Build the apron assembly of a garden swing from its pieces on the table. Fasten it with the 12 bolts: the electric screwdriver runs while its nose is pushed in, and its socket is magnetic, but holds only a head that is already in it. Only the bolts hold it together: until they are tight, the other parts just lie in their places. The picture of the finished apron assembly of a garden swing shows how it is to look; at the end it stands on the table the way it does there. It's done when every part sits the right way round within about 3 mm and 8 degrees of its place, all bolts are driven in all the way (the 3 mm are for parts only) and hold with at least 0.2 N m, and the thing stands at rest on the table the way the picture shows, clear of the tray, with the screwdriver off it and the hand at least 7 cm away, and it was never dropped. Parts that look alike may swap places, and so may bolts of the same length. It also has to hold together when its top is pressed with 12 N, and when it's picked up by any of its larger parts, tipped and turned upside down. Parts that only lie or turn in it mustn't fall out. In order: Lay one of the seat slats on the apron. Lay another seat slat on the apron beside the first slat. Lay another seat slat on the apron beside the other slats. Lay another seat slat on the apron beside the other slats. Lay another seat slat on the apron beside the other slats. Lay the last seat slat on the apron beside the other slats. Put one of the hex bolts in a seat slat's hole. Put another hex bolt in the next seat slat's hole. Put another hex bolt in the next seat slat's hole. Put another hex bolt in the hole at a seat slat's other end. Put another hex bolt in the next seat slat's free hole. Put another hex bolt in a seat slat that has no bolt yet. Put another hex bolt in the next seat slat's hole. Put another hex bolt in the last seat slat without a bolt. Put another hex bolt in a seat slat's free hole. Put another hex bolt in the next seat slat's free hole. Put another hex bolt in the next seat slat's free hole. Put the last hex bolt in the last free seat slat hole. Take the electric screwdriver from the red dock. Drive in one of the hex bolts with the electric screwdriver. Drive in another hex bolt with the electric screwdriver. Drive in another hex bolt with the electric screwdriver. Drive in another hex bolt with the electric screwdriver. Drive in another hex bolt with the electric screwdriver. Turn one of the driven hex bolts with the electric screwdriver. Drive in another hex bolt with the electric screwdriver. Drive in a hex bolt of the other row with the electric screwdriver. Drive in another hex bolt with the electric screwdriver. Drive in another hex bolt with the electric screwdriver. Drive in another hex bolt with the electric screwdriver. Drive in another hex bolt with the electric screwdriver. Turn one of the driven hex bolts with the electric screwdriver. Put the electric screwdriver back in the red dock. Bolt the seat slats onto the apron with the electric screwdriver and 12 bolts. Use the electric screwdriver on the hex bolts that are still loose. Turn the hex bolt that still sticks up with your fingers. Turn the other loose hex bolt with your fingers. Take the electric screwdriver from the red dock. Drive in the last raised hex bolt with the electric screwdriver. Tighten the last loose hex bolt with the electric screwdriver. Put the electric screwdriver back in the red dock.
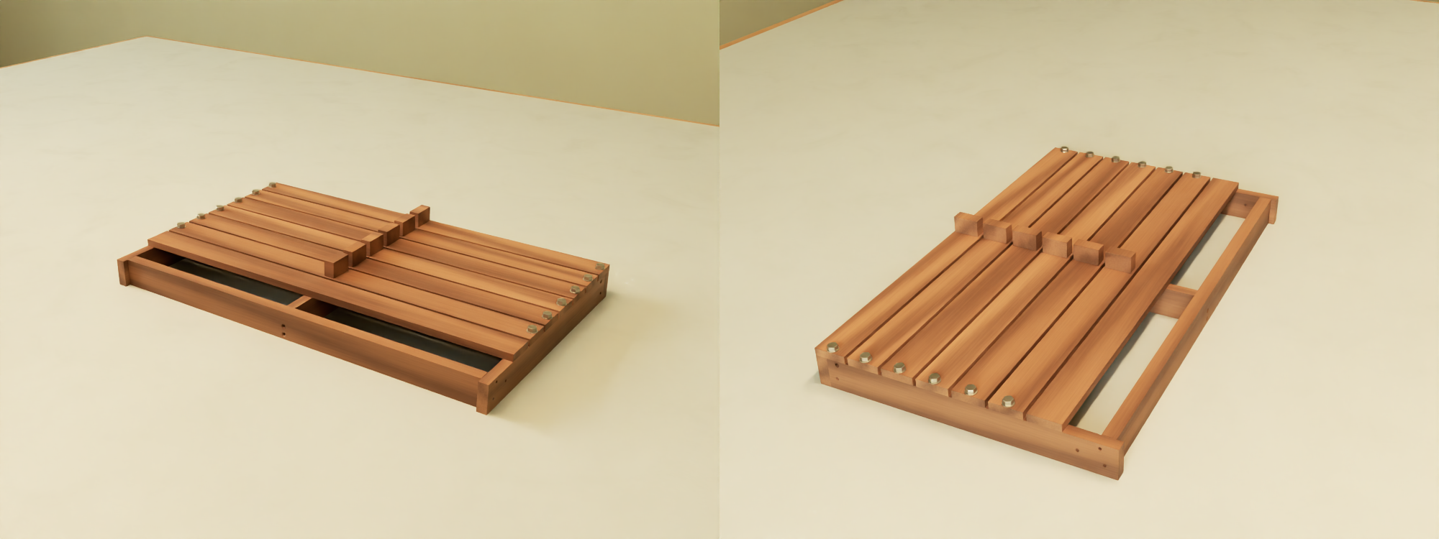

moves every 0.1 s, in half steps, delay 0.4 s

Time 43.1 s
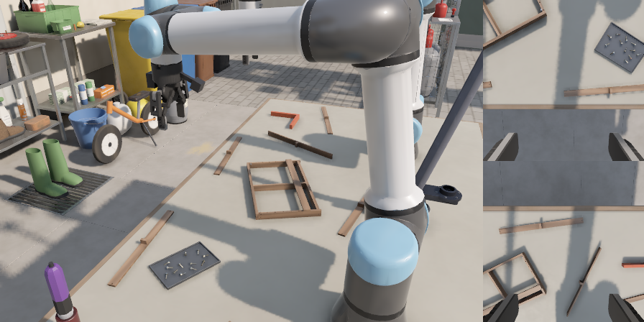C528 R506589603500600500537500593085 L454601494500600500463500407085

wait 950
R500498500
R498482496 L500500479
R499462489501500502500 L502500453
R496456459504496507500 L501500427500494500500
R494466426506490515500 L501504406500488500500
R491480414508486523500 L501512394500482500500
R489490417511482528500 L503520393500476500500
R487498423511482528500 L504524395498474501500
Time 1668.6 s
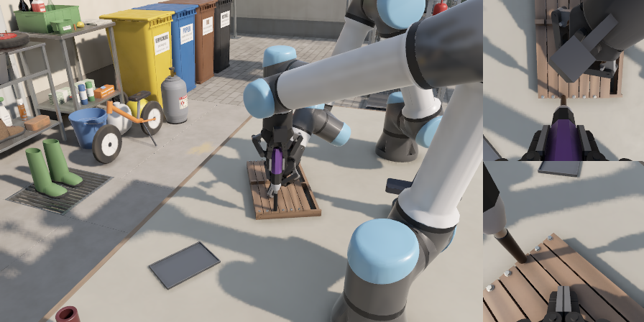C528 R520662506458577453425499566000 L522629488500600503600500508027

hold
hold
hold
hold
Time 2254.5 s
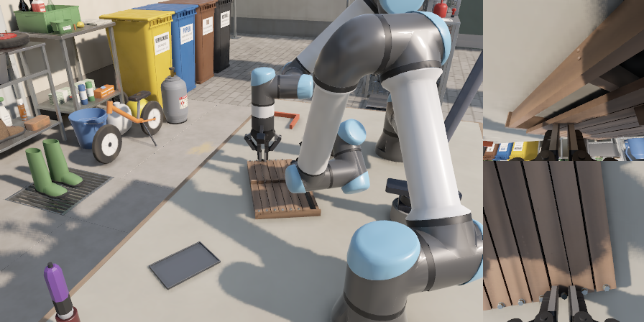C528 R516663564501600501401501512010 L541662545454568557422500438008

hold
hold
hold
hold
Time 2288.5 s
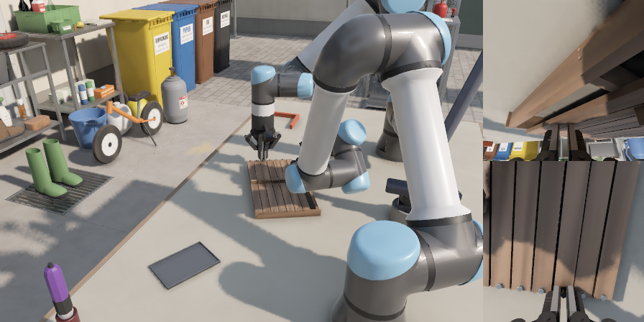C528 R516662564501600500402501481006 L541662545454568557422500438008

hold
hold
hold
hold
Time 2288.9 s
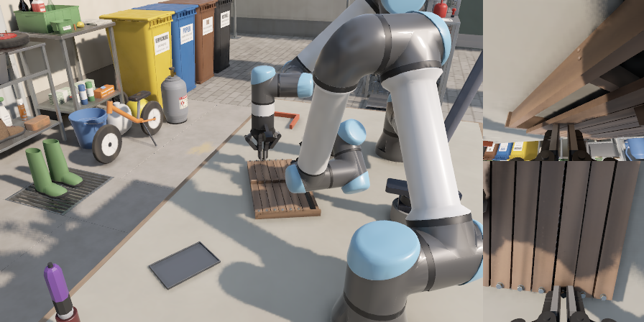C528 R516662564501600500402501481006 L541662545454568557422500438008

hold
hold
hold
hold
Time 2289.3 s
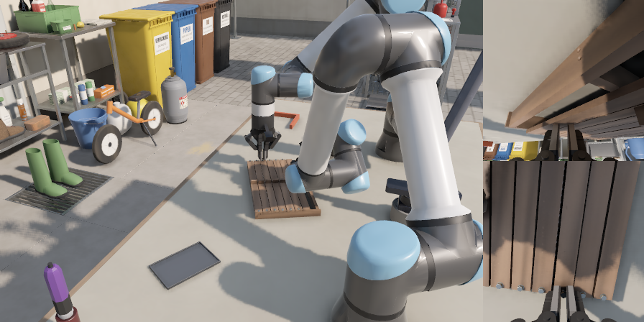C528 R516662564501600500402501481006 L541662545454568557422500438008

hold
hold
hold
hold
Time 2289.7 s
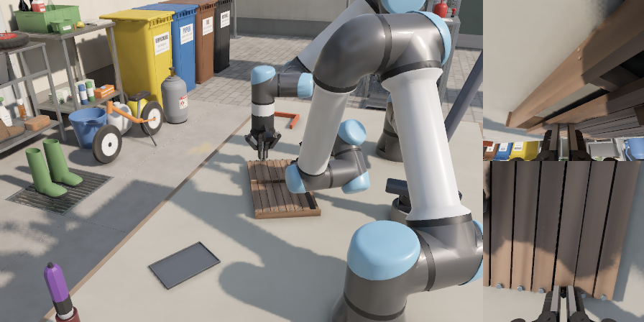C528 R516662564501600500402501481006 L541662545454568557422500438008

hold
hold
hold
hold
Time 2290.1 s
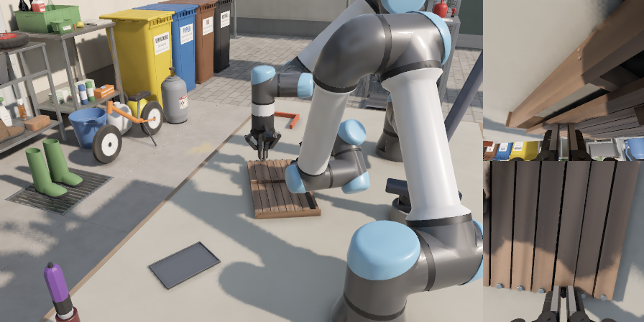C528 R516662564501600500402501481006 L541662545454568557422500438008

hold
hold
hold
hold
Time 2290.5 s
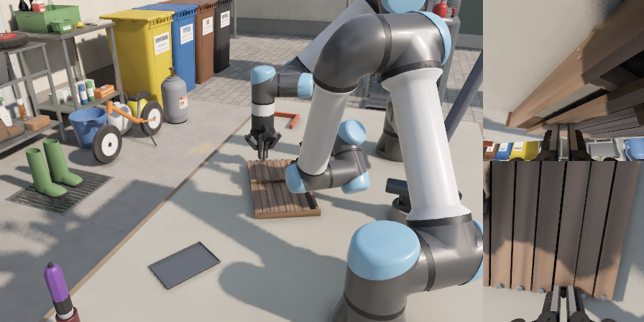C528 R516662564501600500402501481006 L541662545454568557422500438008

hold
R500500500
hold
hold
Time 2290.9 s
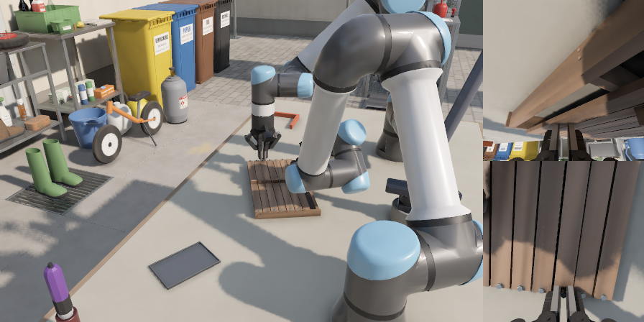C528 R516662564501600500402501481006 L541662545454568557422500438008

hold
hold
hold
hold
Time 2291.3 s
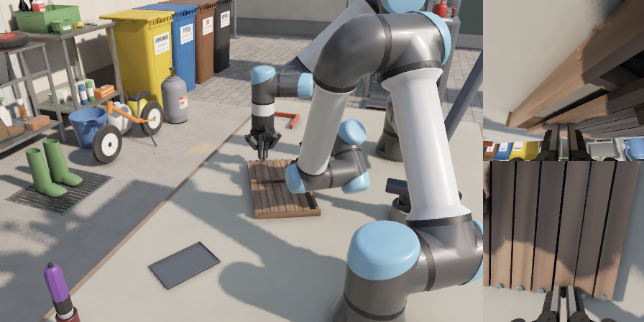C528 R516662564501600500402501481006 L541662545454568557422500438008

hold
hold
hold
hold
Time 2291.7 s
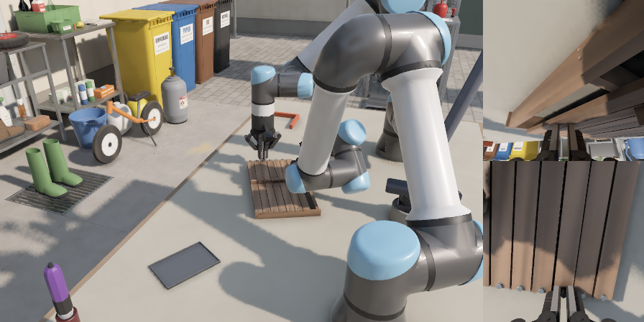C528 R516662564501600500402501481006 L541662545454568557422500438008

hold
hold
hold
hold
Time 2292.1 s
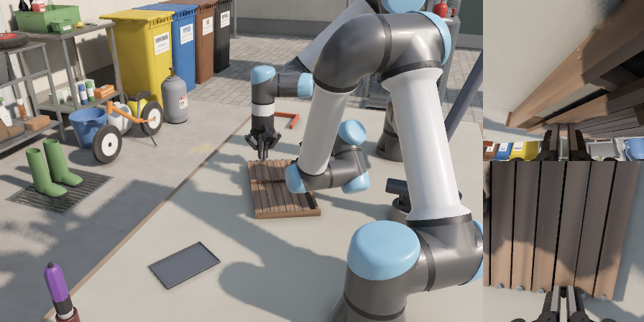C528 R516662564501600500402501481006 L541662545454568557422500438008

hold
hold
hold
hold
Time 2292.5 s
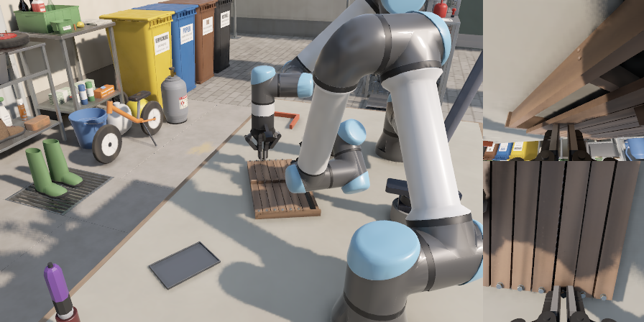C528 R516662564501600500402501481006 L541662545454568557422500438008

hold
hold
hold
hold
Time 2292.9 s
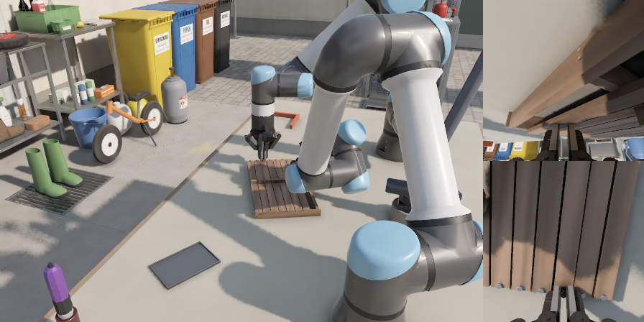C528 R516662564501600500402501481006 L541662545454568557422500438008

hold
hold
hold
hold
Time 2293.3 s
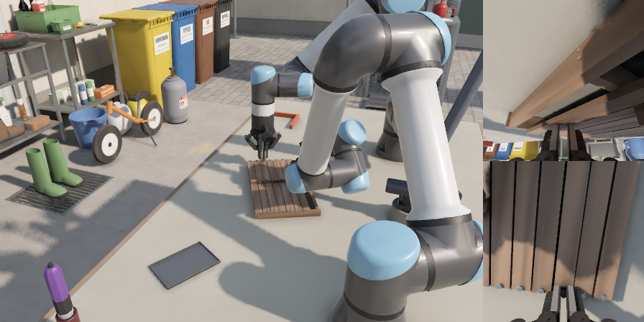C528 R516662564501600500402501481006 L541662545454568557422500438008

hold
hold
hold
hold
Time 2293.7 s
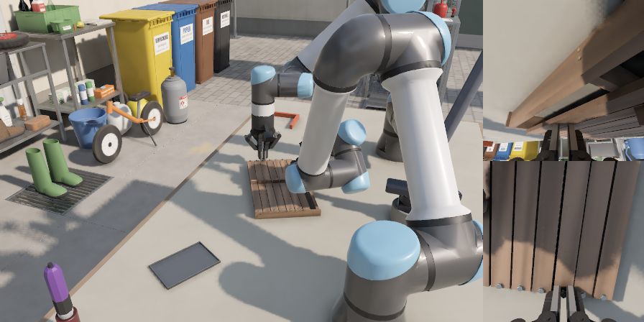C528 R516662564501600500402501481006 L541662545454568557422500438008

hold
hold
hold
hold
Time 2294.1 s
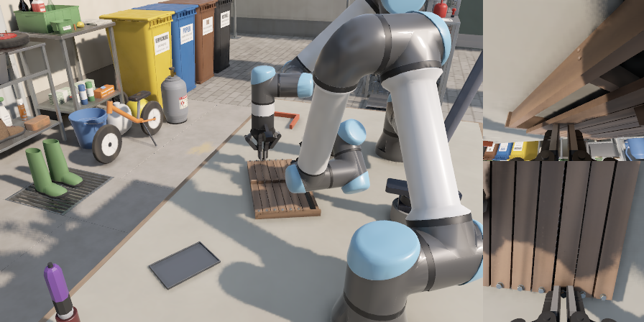C528 R516662564501600500402501481006 L541662545454568557422500438008

hold
hold
R503500501
hold
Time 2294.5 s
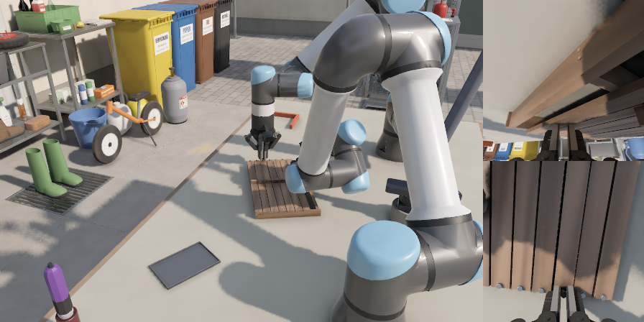C528 R516662564501600500402501481006 L541662545454568557422500438008

R503500501
R504500503
hold
R503502501
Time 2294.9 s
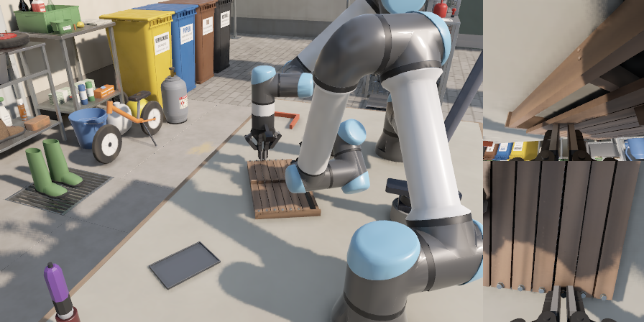C528 R516662564500600500402500481006 L541662545454568557422500438008

R503502501
hold
hold
hold
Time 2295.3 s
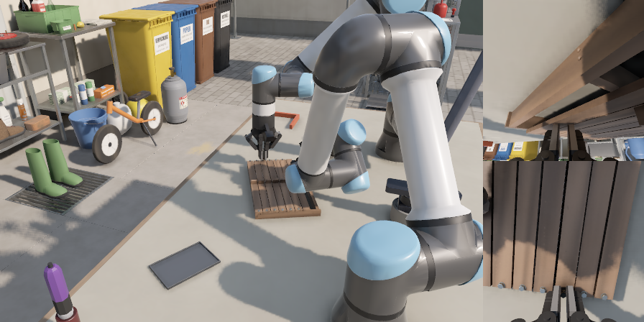C528 R516662564500600500402500481006 L541662545454568557422500438008

hold
hold
hold
hold
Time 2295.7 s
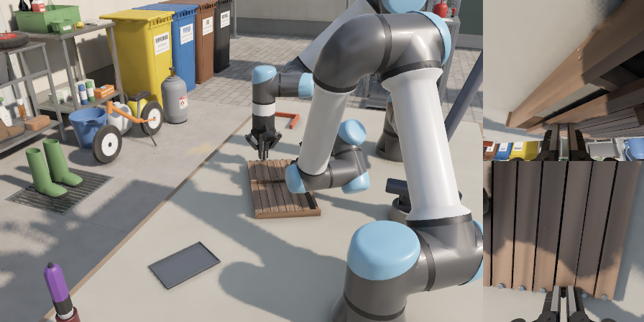C528 R516662564500600500402500481006 L541662545454568557422500438008

hold
hold
hold
hold
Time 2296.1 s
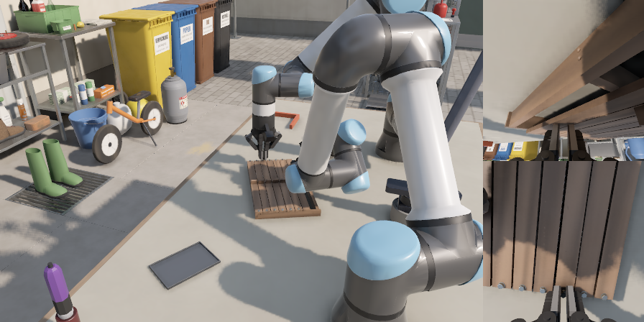C528 R516662564500600500402500481006 L541662545454568557422500438008

hold
hold
hold
hold
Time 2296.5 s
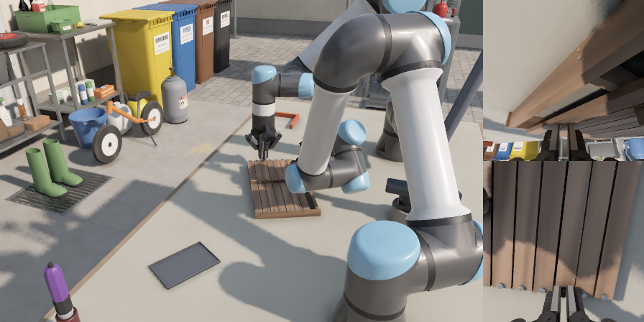C528 R516662564500600500402500481006 L541662545454568557422500438008

hold
hold
hold
hold
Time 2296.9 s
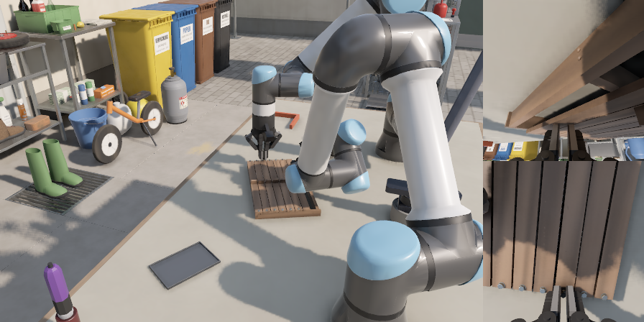C528 R516662564500600500402500481006 L541662545454568557422500438008

hold
hold
hold
hold
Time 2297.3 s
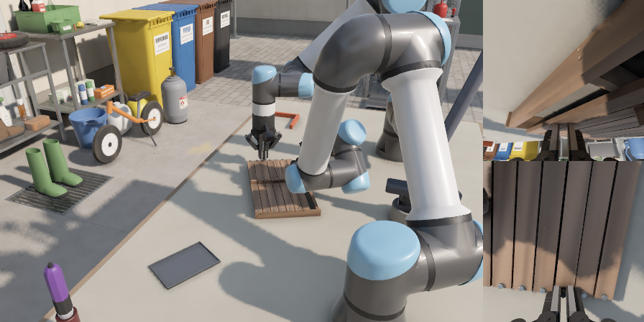C528 R516662564500600500402500481006 L541662545454568557422500438008

hold
hold
hold
hold
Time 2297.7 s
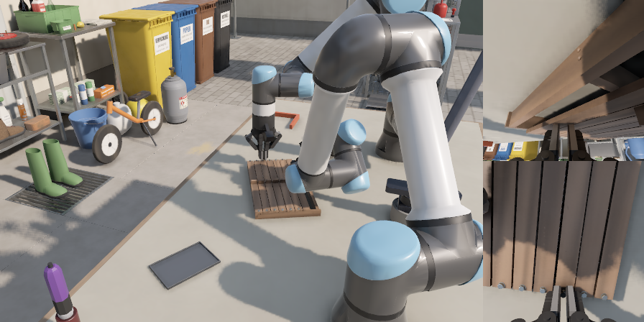C528 R516662564500600500402500481006 L541662545454568557422500438008

hold
hold
hold
R505502502
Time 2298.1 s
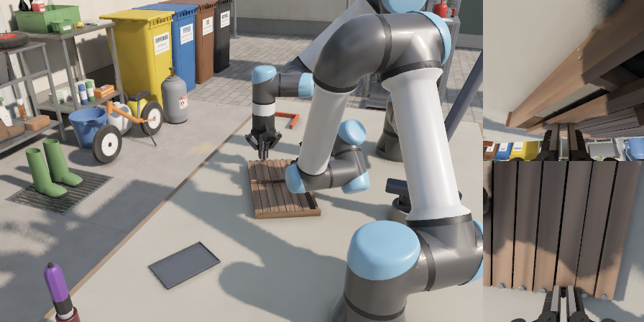C528 R516662564500600500402500481005 L541662545454568557422500438008

hold
hold
R505502502
hold
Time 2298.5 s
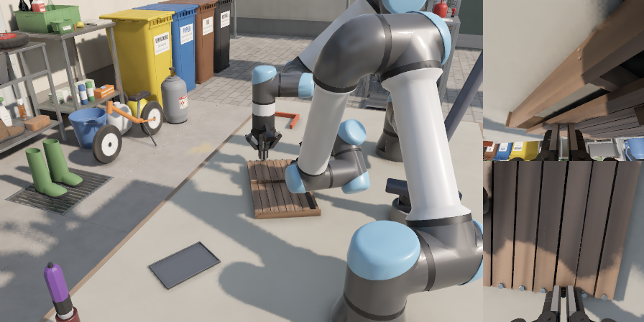C528 R516662564500600500402500481005 L541662545454568557422500438008

hold
hold
hold
hold
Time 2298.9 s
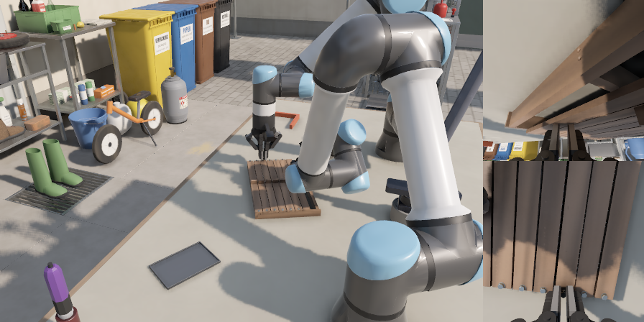C528 R516662564500600500402500481005 L541662545454568557422500438008

hold
hold
hold
hold
